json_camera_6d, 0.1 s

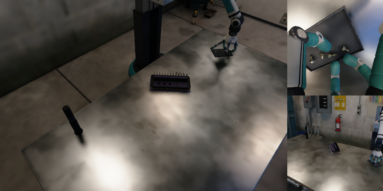R 669 -365 1538, 1 64 77, 21 75 -63, 32, tips 0 -24 133, 112 -36 130, 14 19 133, -14 20 133, -112 -37 129. Base. Camera 973, -1 -65 -76
{"arm": {"position": [0.669, -0.365, 1.538], "rotation": [0.977, -0.168, 0.129, 0.212, 0.747, -0.630], "gripper": 0.032, "thumb": [0.000, -0.024, 0.133], "index": [0.112, -0.036, 0.130], "middle": [0.014, 0.019, 0.133], "ring": [-0.014, 0.020, 0.133], "little": [-0.112, -0.037, 0.129]}, "base": [0.000, 0.000, 0.000]}

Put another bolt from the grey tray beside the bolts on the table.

{"arm": {"position": [0.675, -0.356, 1.534], "rotation": [0.919, -0.306, 0.249, 0.394, 0.702, -0.593], "gripper": 0.033, "thumb": [0.000, -0.025, 0.133], "index": [0.112, -0.036, 0.130], "middle": [0.014, 0.020, 0.133], "ring": [-0.014, 0.020, 0.133], "little": [-0.113, -0.037, 0.129]}, "base": [0.000, 0.000, 0.000]}
